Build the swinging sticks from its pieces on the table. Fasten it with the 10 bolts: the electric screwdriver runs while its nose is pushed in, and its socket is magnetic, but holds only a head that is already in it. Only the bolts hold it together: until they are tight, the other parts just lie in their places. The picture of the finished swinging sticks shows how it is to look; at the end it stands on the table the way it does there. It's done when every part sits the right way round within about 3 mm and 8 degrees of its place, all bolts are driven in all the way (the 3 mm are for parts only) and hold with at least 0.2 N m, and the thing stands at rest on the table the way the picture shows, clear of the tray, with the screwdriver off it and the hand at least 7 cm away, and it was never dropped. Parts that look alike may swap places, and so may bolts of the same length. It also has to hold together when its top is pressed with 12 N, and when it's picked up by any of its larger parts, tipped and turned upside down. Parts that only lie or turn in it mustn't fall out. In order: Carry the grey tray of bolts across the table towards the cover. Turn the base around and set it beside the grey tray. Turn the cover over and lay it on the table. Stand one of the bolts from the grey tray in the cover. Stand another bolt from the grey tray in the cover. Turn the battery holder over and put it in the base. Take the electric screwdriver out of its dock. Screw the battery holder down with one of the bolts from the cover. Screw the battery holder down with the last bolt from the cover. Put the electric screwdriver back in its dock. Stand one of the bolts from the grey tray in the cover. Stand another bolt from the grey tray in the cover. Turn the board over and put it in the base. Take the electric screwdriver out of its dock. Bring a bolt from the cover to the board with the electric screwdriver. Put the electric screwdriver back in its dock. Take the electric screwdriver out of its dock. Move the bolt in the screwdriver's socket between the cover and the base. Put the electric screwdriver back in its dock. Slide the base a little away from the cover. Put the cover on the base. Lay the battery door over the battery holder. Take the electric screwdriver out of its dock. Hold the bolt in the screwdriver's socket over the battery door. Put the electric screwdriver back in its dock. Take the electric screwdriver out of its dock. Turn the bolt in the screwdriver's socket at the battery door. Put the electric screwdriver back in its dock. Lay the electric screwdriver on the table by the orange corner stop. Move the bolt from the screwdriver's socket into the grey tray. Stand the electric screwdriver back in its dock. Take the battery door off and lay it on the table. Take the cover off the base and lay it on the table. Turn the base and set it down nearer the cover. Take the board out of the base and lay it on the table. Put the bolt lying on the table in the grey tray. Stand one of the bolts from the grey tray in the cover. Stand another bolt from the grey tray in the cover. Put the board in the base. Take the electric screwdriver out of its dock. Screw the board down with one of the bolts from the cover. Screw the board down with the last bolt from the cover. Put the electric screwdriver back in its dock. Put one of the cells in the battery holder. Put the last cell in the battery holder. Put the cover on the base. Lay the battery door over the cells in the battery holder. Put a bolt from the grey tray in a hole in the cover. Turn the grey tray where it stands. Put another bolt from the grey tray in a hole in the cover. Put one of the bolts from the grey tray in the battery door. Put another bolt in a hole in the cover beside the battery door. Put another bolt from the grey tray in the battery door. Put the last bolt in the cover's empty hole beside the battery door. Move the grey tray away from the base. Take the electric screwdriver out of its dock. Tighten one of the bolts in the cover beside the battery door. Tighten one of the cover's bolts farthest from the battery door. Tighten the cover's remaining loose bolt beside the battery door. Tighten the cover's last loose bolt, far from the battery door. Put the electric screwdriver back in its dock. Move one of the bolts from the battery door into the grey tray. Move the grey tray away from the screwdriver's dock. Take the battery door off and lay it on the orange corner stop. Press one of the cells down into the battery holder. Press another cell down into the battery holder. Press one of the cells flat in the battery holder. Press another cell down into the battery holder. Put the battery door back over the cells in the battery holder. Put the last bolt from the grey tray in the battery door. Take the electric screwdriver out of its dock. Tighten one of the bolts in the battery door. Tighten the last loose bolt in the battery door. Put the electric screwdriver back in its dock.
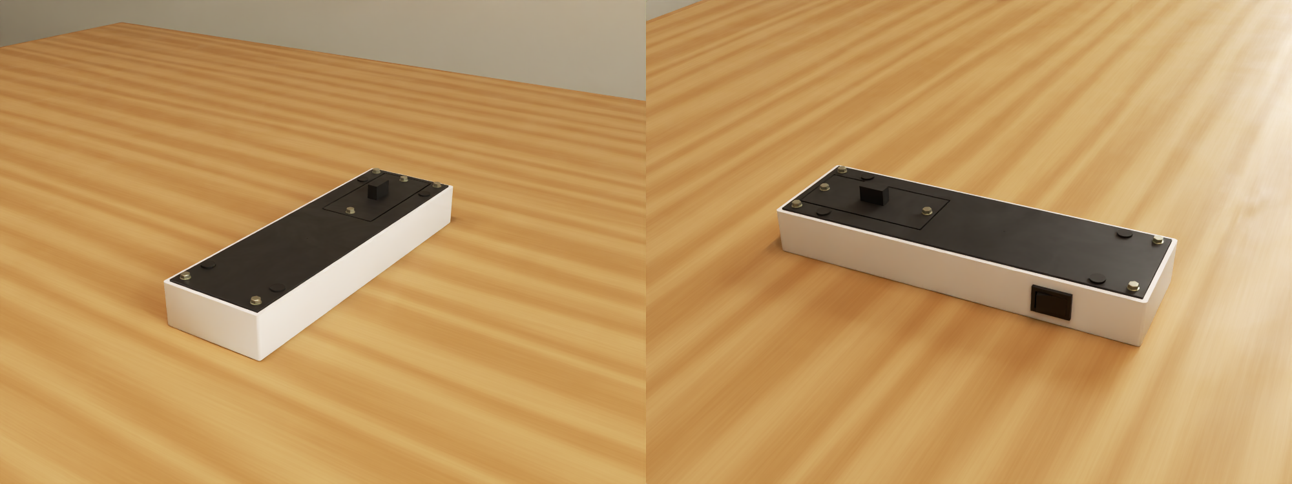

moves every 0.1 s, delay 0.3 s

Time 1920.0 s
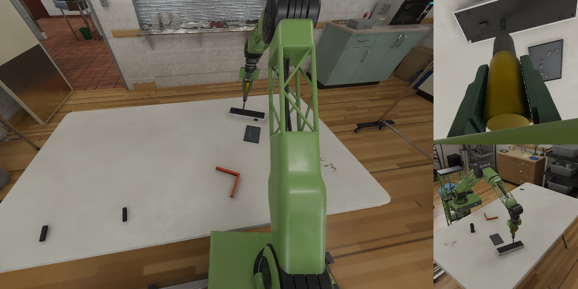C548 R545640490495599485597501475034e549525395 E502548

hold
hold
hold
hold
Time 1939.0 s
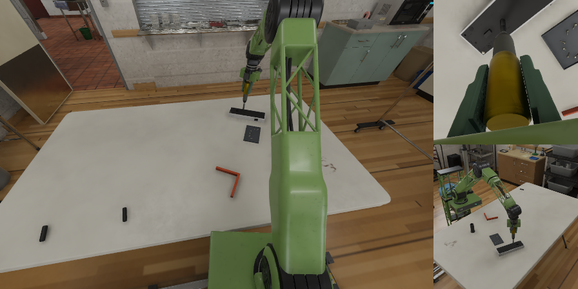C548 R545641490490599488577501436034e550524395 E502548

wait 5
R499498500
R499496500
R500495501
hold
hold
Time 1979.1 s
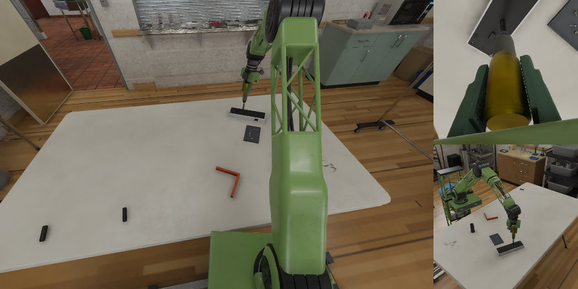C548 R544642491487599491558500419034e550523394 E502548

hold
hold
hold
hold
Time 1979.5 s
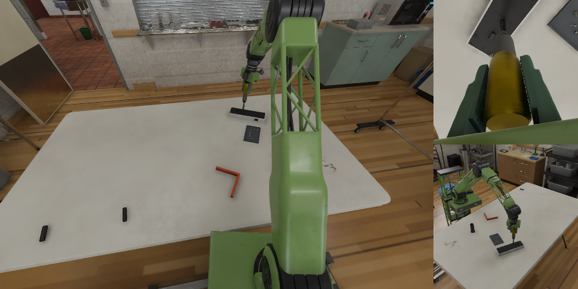C548 R544642491487599491558500419034e550523394 E502548

hold
hold
R500500500
R500501501
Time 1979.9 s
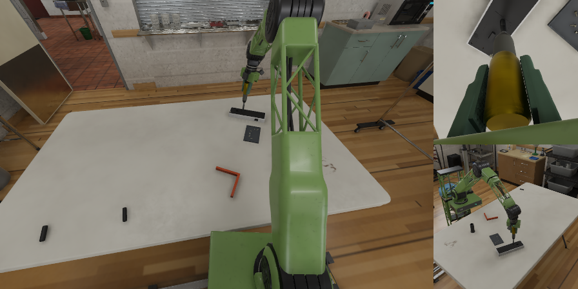C548 R544642491487599491558500419034e550523394 E502548

R500501500
R500502500
R499503500
R499504500
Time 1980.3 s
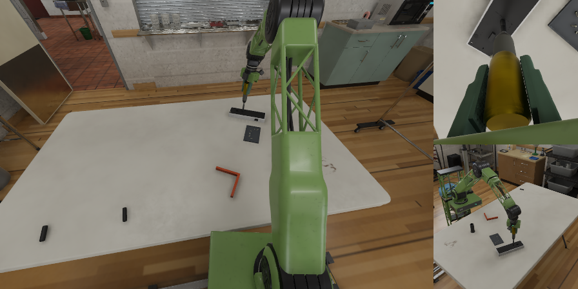C548 R544642491487599491558500419034e550524395 E502548

R500504500
R500504501
hold
hold
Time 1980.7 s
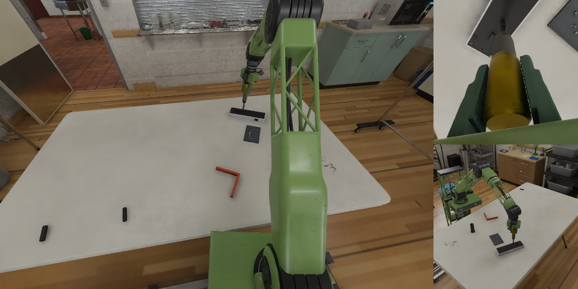C548 R544643491488599490558499419034e550524395 E502548

hold
R500501498
R499500499
R499500500
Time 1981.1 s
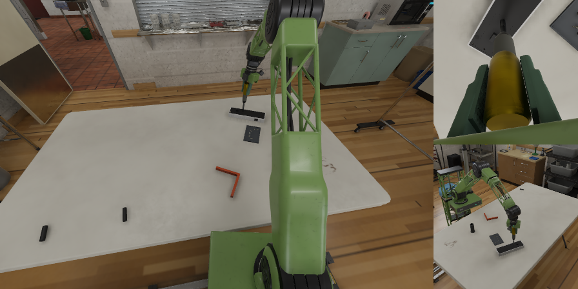C548 R544643492487599492558501419034e550524395 E502548

R499500499
R499501499
R500500500
hold
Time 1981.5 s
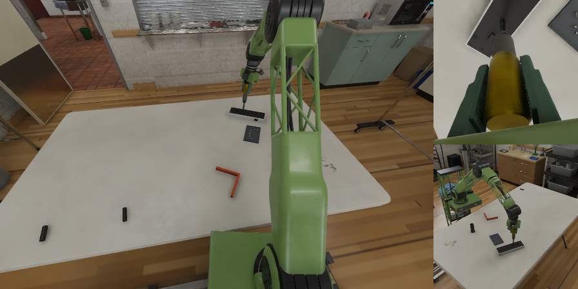C548 R544642491487599491558500419034e550524395 E502548

hold
hold
hold
hold
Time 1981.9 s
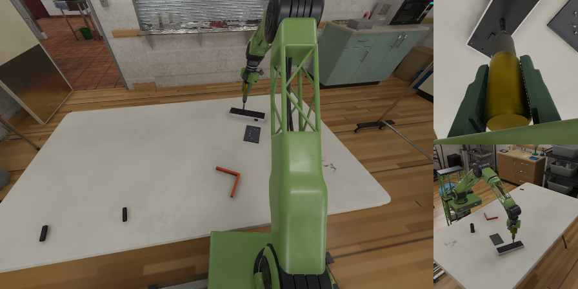C548 R544642491488599491558500419034e550524395 E502548

hold
hold
hold
hold
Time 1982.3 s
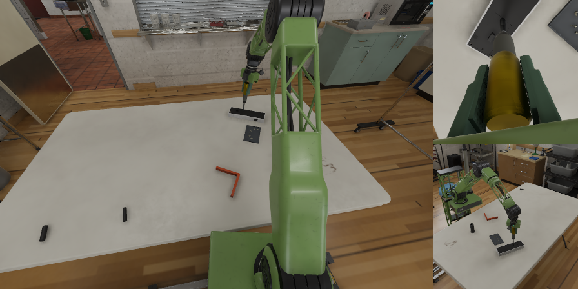C548 R544642491487599491558500419034e550523394 E502548

hold
hold
hold
hold
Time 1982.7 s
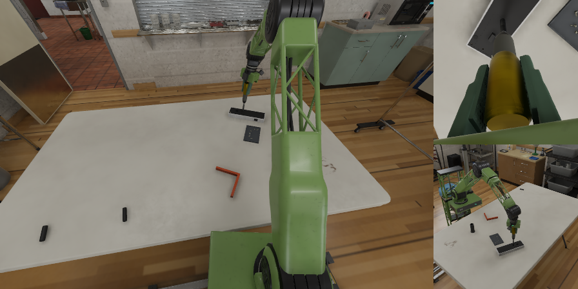C548 R544642491487599491558500419034e550524395 E502548

hold
hold
hold
hold
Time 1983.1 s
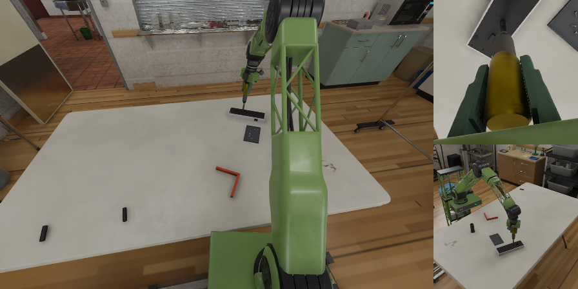C548 R544642491487599491558500419034e550524394 E502548

hold
hold
hold
R500501499
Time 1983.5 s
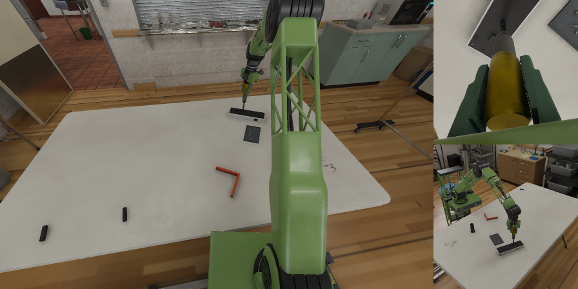C548 R544642491488599491558500419034e550523394 E502548

R499500500
hold
hold
hold
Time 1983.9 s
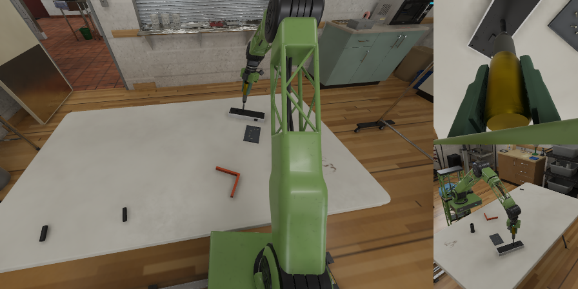C548 R544642491488599492558500419034e550523394 E502548

hold
hold
hold
hold
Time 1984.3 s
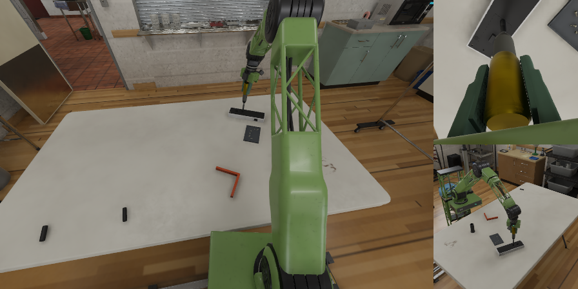C548 R544642491488599491558500419034e550523394 E502548

hold
hold
hold
hold
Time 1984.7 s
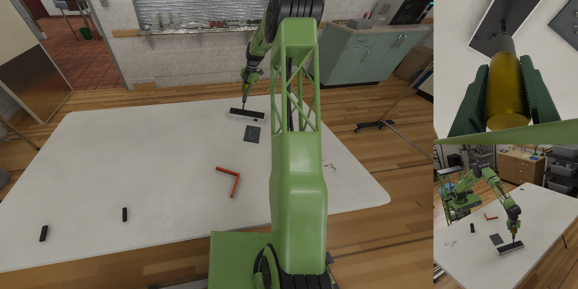C548 R544642491487599491558500419034e550523394 E502548

hold
hold
hold
hold
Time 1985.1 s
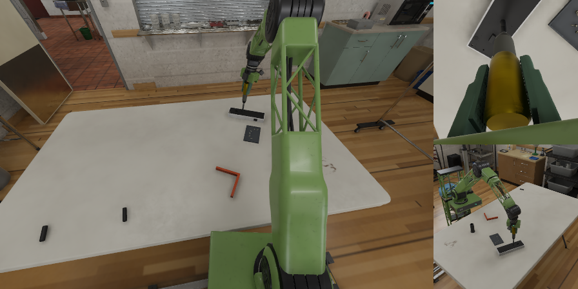C548 R544642491487599491558500419034e550523394 E502548

hold
hold
hold
hold
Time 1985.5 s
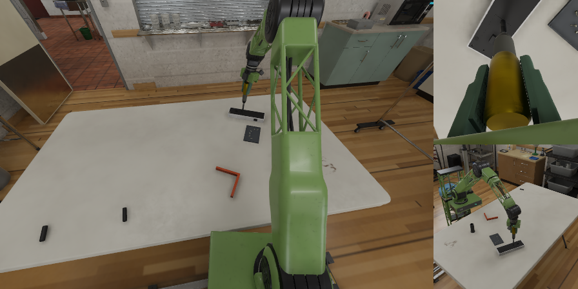C548 R544642491487599491558500419034e550523394 E502548

hold
hold
hold
hold
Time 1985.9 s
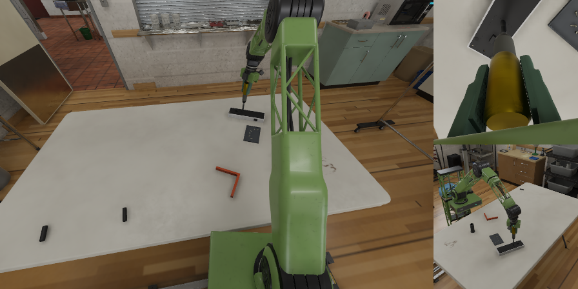C548 R544642491488599491558500419034e550523394 E502548

R500501500
hold
hold
hold
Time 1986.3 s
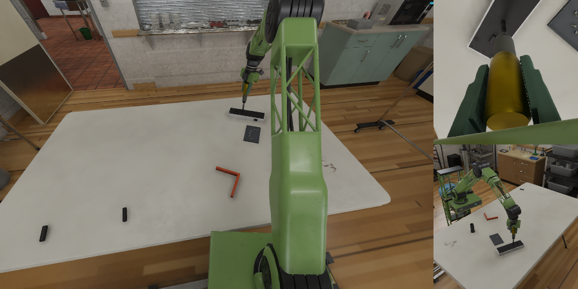C548 R544642491488599491558499419034e550523394 E502548

hold
hold
hold
R500502500
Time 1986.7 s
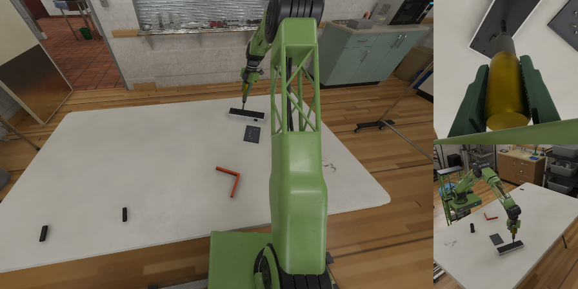C548 R544642491487599491558500419034e550524395 E502548

R500501500
hold
hold
hold
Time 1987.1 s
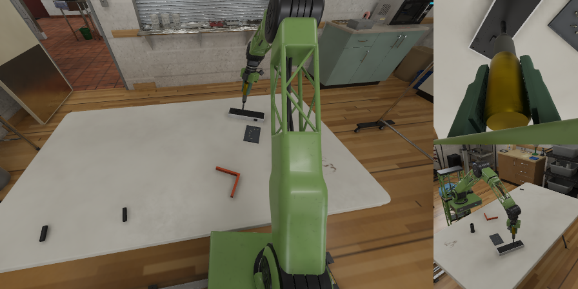C548 R544642491488599491558500419034e550524395 E502548

hold
R499501500
hold
hold
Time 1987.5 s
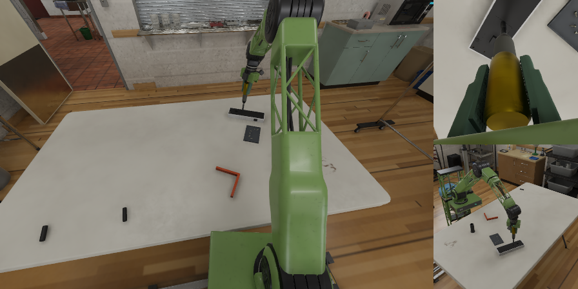C548 R544642491488599491558500419034e550523394 E502548

hold
hold
hold
hold
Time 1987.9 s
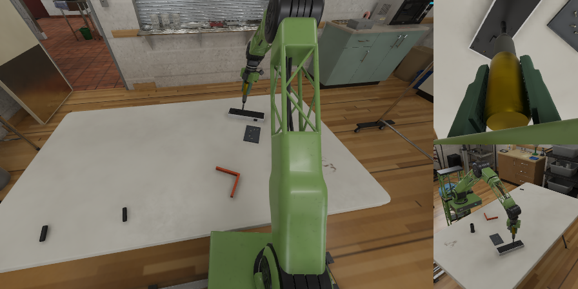C548 R544642491488599491558500419034e550524394 E502548

hold
hold
hold
hold
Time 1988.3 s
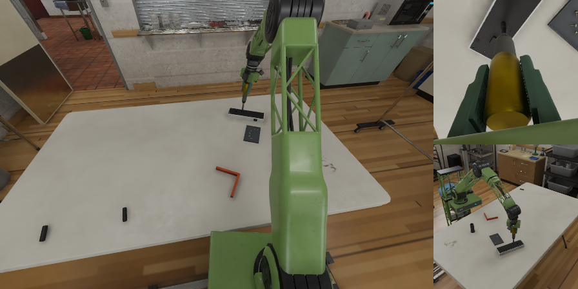C548 R544642491487599491558500419034e550523394 E502548

hold
hold
hold
hold
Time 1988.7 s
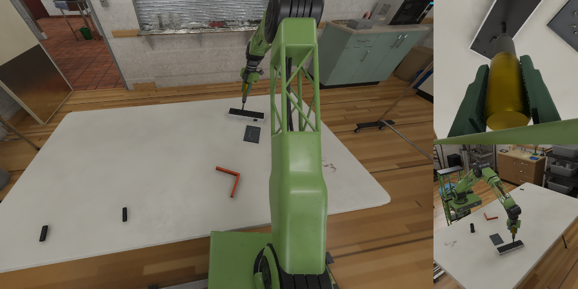C548 R544642491488599491558499419034e550524395 E502548

hold
hold
hold
hold
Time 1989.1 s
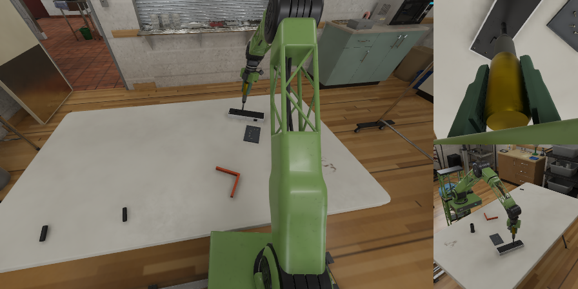C548 R544642491488599490558499419034e550524395 E502548

hold
hold
R500502500
R500501500
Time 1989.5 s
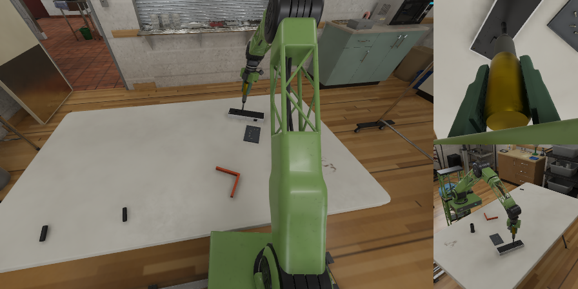C548 R544642491487599491558500419034e550524395 E502548

hold
hold
hold
R500502500
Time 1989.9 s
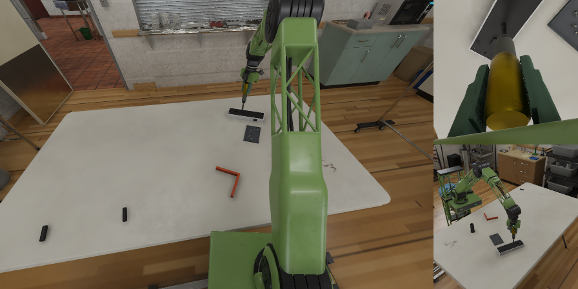C548 R544642491488599491558500419034e550523394 E502548

R500500500
hold
hold
hold
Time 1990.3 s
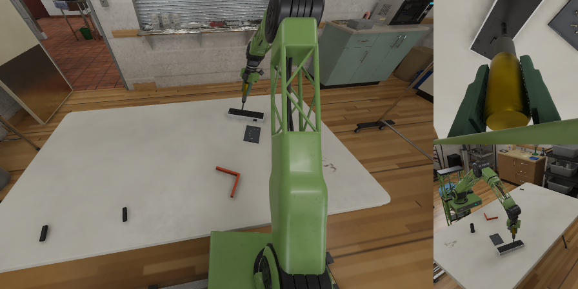C548 R544642491487599491558500419034e550523394 E502548

hold
R500501500
hold
hold
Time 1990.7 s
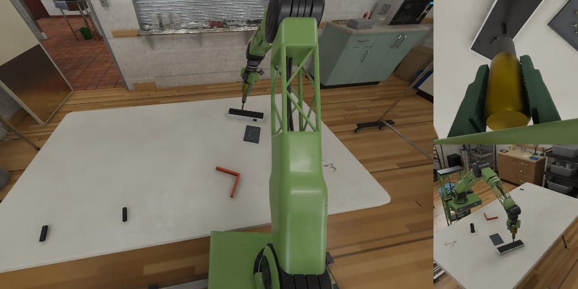C548 R544642491487599491558500419034e550523394 E502548

hold
hold
hold
hold
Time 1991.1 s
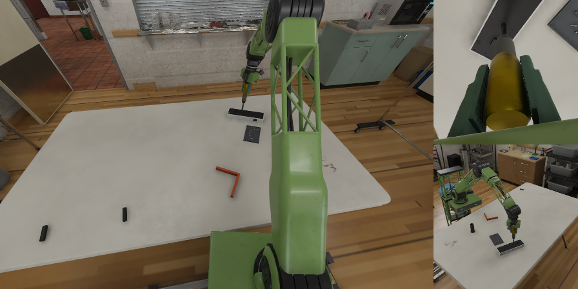C548 R544642491487599491558500419034e550523394 E502548

hold
hold
hold
hold
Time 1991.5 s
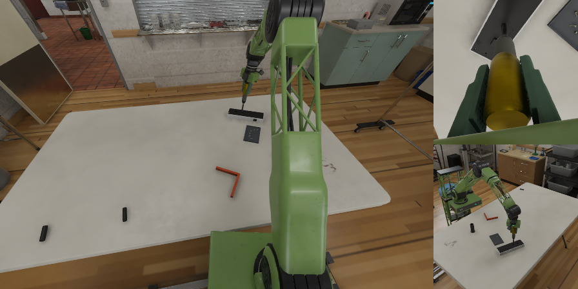C548 R544642491487599491558500419034e550523394 E502548

hold
hold
hold
hold
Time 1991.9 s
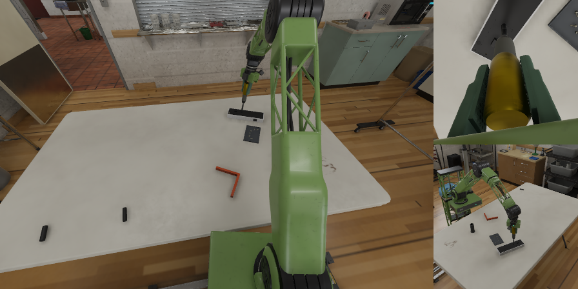C548 R544642491487599491558500419034e550523394 E502548

hold
hold
hold
hold
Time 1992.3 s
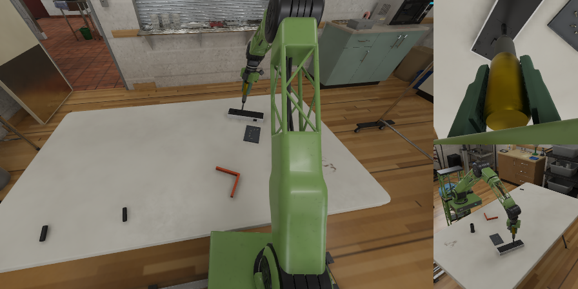C548 R544642491487599491558500419034e550523394 E502548

hold
hold
hold
hold
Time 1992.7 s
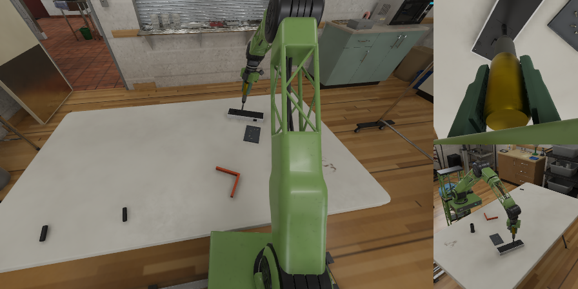C548 R544642491488599491558500419034e550523394 E502548

hold
hold
hold
hold
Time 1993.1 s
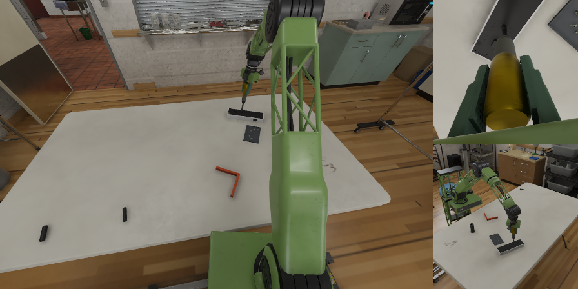C548 R544642491487599491558500419034e550523394 E502548

hold
hold
hold
hold
